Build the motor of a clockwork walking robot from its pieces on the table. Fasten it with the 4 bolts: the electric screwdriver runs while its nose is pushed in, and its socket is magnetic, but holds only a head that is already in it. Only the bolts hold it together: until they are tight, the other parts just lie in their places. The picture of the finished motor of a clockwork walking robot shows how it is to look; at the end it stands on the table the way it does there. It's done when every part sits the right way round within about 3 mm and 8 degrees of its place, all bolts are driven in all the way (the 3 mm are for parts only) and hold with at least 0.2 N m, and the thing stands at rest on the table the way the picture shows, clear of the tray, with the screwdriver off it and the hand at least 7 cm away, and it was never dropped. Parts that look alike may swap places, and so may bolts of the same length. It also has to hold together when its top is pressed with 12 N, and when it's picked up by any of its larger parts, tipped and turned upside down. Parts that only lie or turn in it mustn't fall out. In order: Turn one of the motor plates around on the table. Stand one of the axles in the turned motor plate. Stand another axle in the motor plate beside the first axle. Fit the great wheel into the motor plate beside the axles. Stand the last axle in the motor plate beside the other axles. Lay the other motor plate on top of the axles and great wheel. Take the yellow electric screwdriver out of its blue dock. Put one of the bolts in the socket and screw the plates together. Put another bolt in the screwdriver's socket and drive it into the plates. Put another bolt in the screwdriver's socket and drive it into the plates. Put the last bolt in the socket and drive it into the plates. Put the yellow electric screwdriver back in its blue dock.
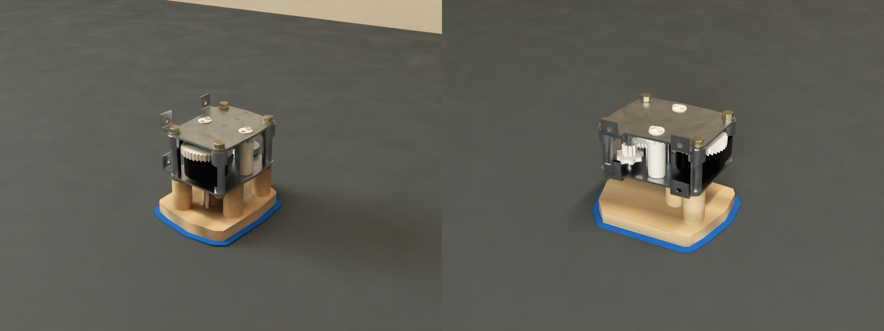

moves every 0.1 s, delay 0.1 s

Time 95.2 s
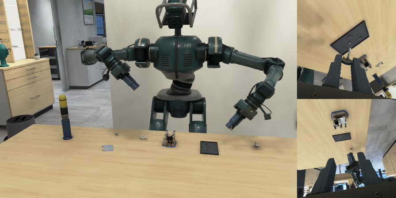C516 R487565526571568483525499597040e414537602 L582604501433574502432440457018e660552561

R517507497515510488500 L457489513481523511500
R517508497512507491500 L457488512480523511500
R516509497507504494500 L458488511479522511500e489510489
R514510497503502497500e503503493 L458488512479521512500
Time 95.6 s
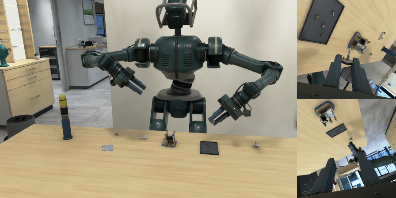C516 R494568524579559486535475590040e415540598 L564600506424564507436423501018e655557557

R511508499501501499500 L458488512479520512500
R508504499 L458488513478519513500
R505504500 L457489513477518513500
L458489512476517513500
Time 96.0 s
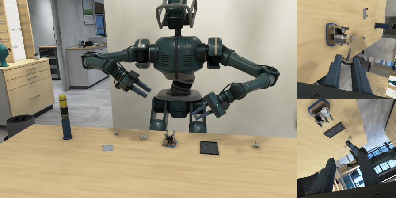C516 R499571523580558486536473589040e416540597 L545595511416552512457420543018e648563553

R500500500 L458488513475516514500
L458488513475515514500
L458488513475514514500
L458488512475513515500
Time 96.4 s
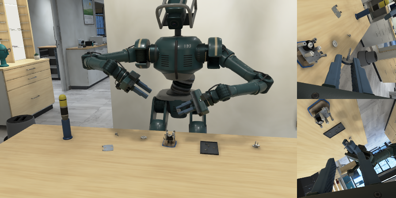C516 R499571523580558486536473589040e416540597 L529590516410541516483434573018e641569550

L459489512475512515500
L460489512475510514500
L467491510479508512500
L477494507486506508500
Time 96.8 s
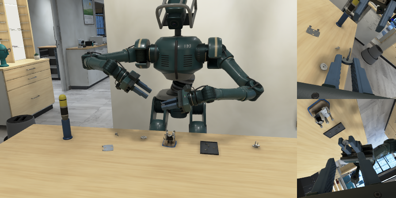C516 R499571523580558486536473589040e416540597 L510584523405526520511468594018e625580548

L487497503492503505500
hold
hold
hold
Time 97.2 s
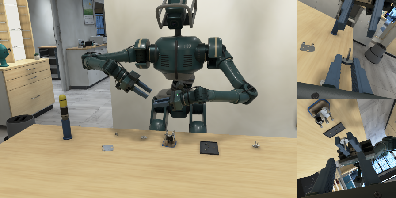C516 R499571523580558486536473589040e416540597 L505583524405522522517479596018e622581548

hold
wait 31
R501501500500500500472
R502502500
R505504499501501500500
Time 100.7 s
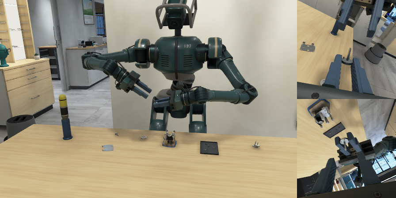C516 R499571523580558486536473589035e416540597 L505583524405522521517479596018e623581548

R509507499
R511508499500502501500
R511508498500502501500
R510506498
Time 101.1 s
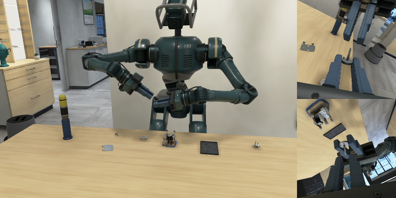C516 R503574523579559484538473588012e417541595 L505583524405522521517479596018e623581548

R507505499
R505504500
R503502500
R502501500
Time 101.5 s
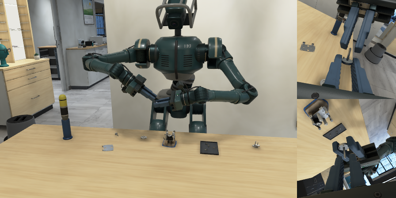C516 R506576522579559484538472588012e418541593 L505583524405522521517479596018e622581548

hold
hold
R500500500500500500488
hold
hold
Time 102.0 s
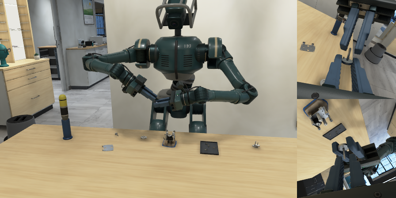C516 R506576522579559484538472588007e418541593 L505583524405522521517479596018e622581548

R500500500
hold
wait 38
L500500500500500500515
L500500500500500500512
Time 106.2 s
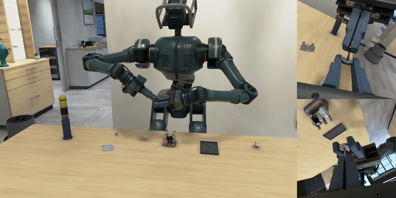C516 R506577522579559484538472588002e418541593 L505583524405522522517479596018e622581548

hold
hold
L501499500
L504499499
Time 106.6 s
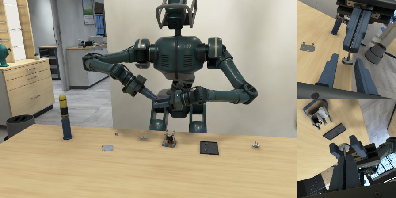C516 R506577522579559484538472588002e418541593 L505583524405522522517479596030e622581548

L508497498
L514495497
L521489496
L528480495
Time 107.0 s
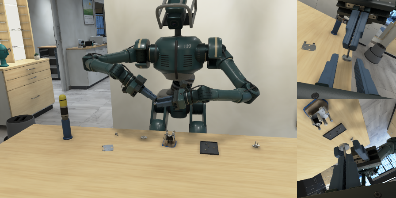C516 R506577522579559484538472588002e418542593 L511580523405522521517479596030e627580549

R502502500499499501500 L532472494
R505507499498498503500 L534467493
R510515497496494505500 L531468494
R517524495494490509500 L523477496
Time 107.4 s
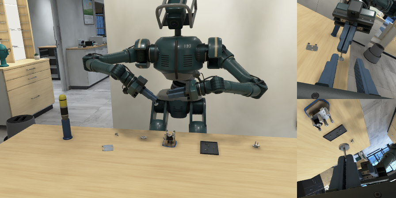C516 R507579522578561485537475590002e419542592 L523569520405522521517479596030e635575550

R523532494492486512500 L513486497
R526536494491484513500
R525537494491484513500 L501498500
R523534495492485512500 L500500500
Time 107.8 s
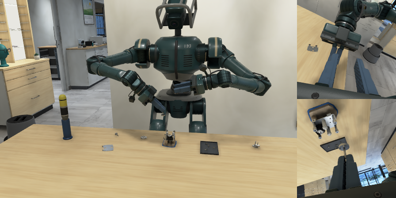C516 R517592519569572493519491598002e427544580 L528564519405522521517479596030e639571550

R519529496494487509500
R513523497496491506500
R508517498497494504500
R504511499
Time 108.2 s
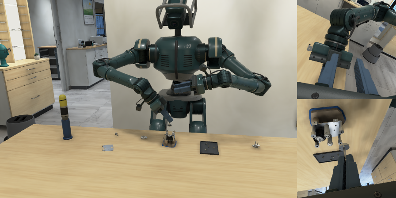C516 R525604518561579498503500600002e436547571 L528564519405522522517479596030e639571550

R501507500
R500504500
R500502500
R500501500
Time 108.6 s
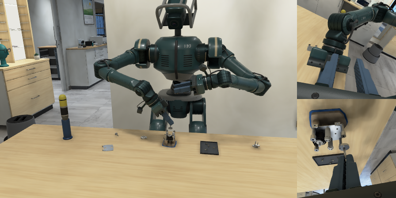C516 R525607518560580498501501600002e438548569 L528564519405522522517479596030e639571550

hold
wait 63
R500501500
R499502500
R499503500
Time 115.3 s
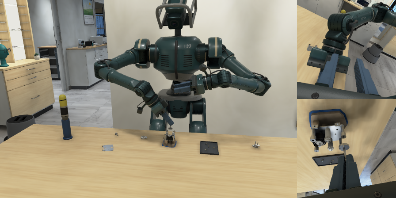C516 R525607518560580498502501600002e438548569 L528564519405522522517479596030e639571550

R499504500
R500507500
R501509500
R501509500
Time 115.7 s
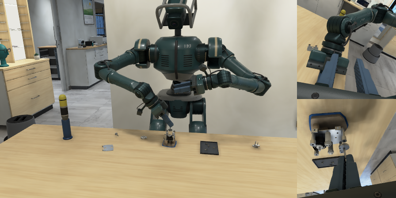C516 R525609518560580499502501600002e438549570 L528564519405522522517479596030e639571550

R500508500
R500508500
R500507500
R500505500
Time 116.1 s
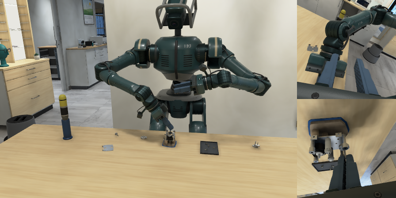C516 R525613518560580499502501600002e439551570 L528564519405522522517479596030e639571550

R500503500
hold
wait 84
R500501500
hold
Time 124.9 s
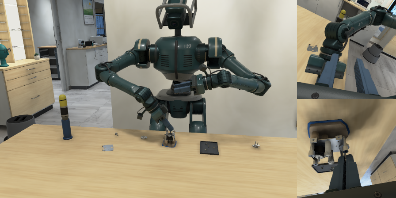C516 R525614518560580498502501600002e439552570 L528564519405522522517479596030e639571550

R500501499
R500501499
R501501500
R500501501
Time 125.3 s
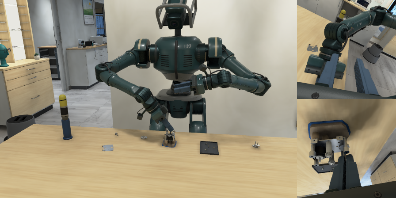C516 R525615517560580498502501600002e439552569 L528564519405522522517479596030e639571550

hold
R499502501
hold
hold
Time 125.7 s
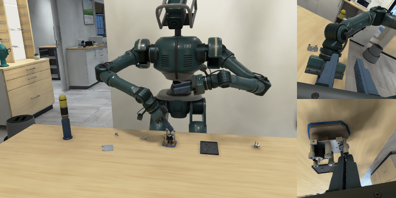C516 R525615518560580498502501600002e439552570 L528564519405522522517479596030e639571550

hold
R500502500
hold
R500501500500500501500
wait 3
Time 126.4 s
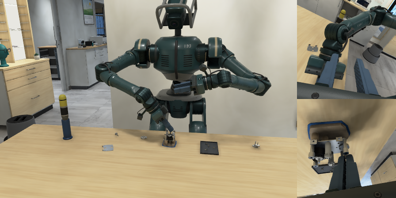C516 R525615518560580498502501600002e439552569 L528564519405522522517479596030e639571550

Re500506502
hold
hold
hold
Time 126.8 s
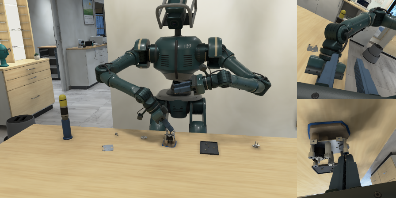C516 R525615518560580498502501600002e439554570 L528564519405522522517479596030e639571550

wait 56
R500501500500500500514
R500501500500500500506
hold
hold
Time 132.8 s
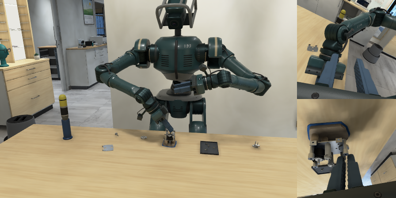C516 R525615518560580498502501600006e439554570 L528564519405522522517479596030e639571550

hold
hold
hold
R500499500
R500497500
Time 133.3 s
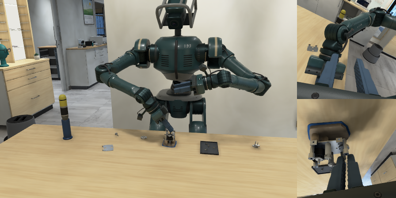C516 R525615518560580498502501600006e439554570 L528564519405522522517479596030e639571550

R500494500
R499491500
R498486500
R496482500500500500516
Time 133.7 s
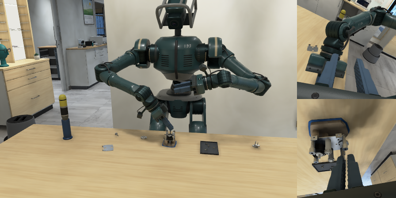C516 R525611518560580498502501600006e438552570 L528564519405522522517479596030e639571550

R496484500
R496488500
R498494500
hold
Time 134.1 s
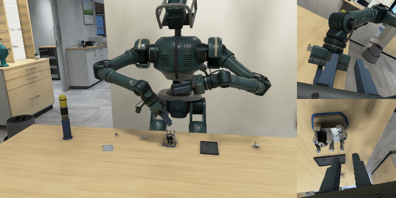C516 R523606518560580498502501600022e437549571 L528564519405522522517479596030e639571550

hold
hold
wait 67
R500500500500500500518
R498500501499498501500
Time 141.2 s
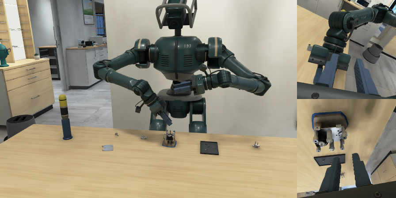C516 R523606518560580498502501600028e437549571 L528564519405522522517479596030e639571550

R494501502497494502500
R486502504494488505500
R479502506490482507500
R474503507488477509500
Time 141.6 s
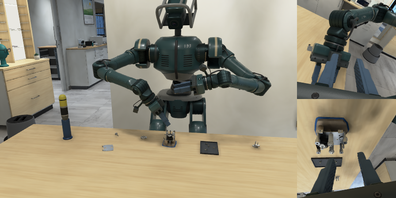C516 R518606519554584500485510598040e435548572 L528564519405522522517479596030e639571550

R471504508488475509500
R471503508490474509500
R471503508490473509500
R471503507491472509500
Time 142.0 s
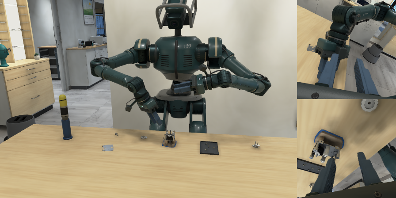C516 R507608523543590504452519586040e432546574 L528564519405522522517479596030e639571550

R470503508492472509500
R470502508493472508500
R470502508494472508500
R471502508495472508500
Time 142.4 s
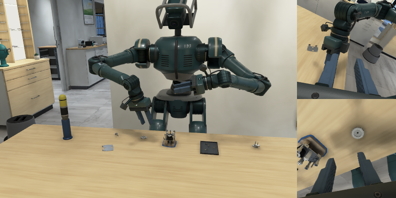C516 R493609527527596509416519551040e429543577 L528564519405522522517479596030e639571550

R471502508496471507500
R471502508497471507500
R471502508499471507500
R470502508500470506500e496492504
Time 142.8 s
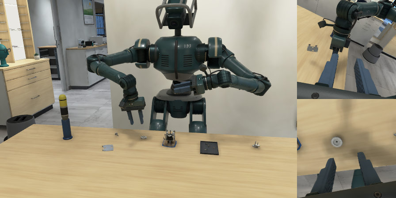C516 R480610531512598513401510511040e427541580 L528564519405522522517479596030e639571550

R470501508501470506500
R471501507501471506500
R471501507502471506500
R472502508503472505500
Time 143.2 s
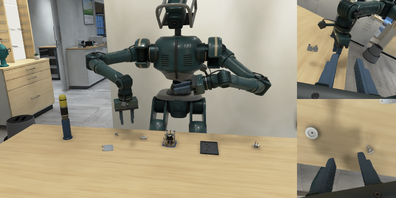C516 R467610534496599517405502468040e425538582 L528564519405522522517479596030e639571550

R474504507504474504500
R479507506504479504500
R484509506503485503500
R489511505502491502500
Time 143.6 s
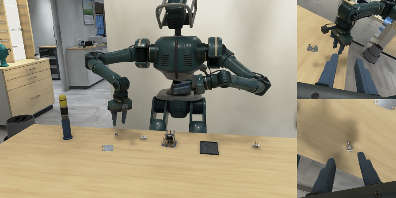C516 R459613537486597519419500442040e423538584 L528564519405522522517479596030e639571550

R493514504
R497513503
R499508502500500500500
R499503500
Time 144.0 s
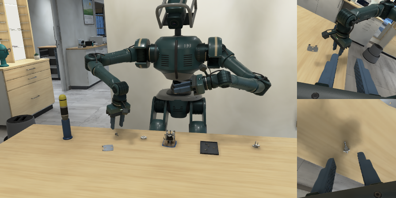C516 R456618539484597519422500437040e423540585 L528564519405522522517479596030e639571550

hold
R500501500
hold
hold
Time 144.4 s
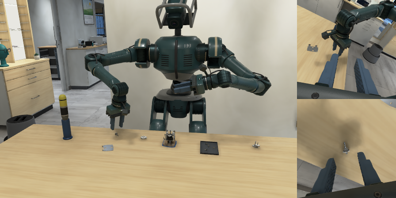C516 R456618539484597519422500437040e423541585 L528564519405522522517479596030e639571550

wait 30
R500501500500500500495
R499503501
R498507502
R497512504500501500495
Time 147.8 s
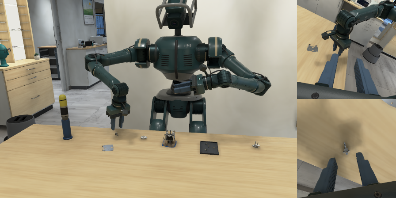C516 R456619539484597519422500437035e423541585 L528564519405522522517479596030e639571550

R497516504
R497516504500500500495
R497513504
R497509502
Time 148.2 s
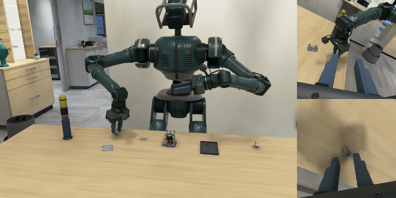C516 R454626541484597520422500438025e423544586 L528564519405522522517479596030e639571550

R498506501500501500500
R499504501
R500503501
R500501500500500500503
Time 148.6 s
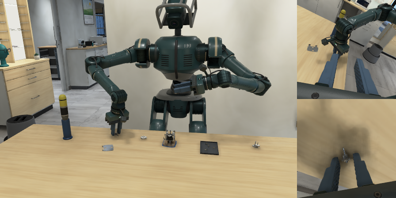C516 R454628541484597520421500438025e423545586 L528564519405522522517479596030e639571550

hold
R500500500500500500495
R500500500500500500495
R500500500500500500495
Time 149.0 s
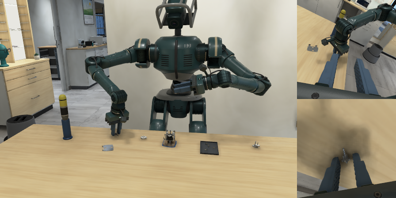C516 R454628541484597520421500438023e423545586 L528564519405522522517479596030e639571550

hold
R500500500500500500495
R500500500500500500495
hold
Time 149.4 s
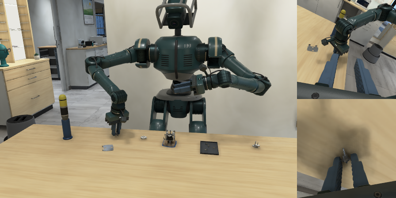C516 R454628541484597520421500438015e423545586 L528564519405522522517479596030e639571550

R500500500500500500496
hold
R500500500500500500496
R500500500500500500505
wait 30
L500500500500500500510
R500497500 L499501500503499499500
R500495500 L497503499507499497500
R501489500500499500500 L495505499514498494500
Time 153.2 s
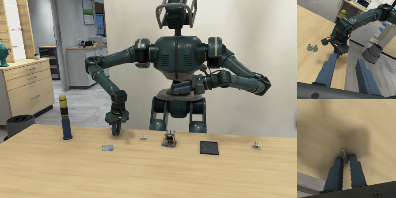C516 R454628541484597520421500438014e423545586 L528564519405522521516477596040e639571550

R503484499499498499500 L492507498522496491500
R510478495497493497500e498488501 L491507498526495489500
R519473491495487494500 L490508498528494488500
R528469487493481492500 L490508498527494488500
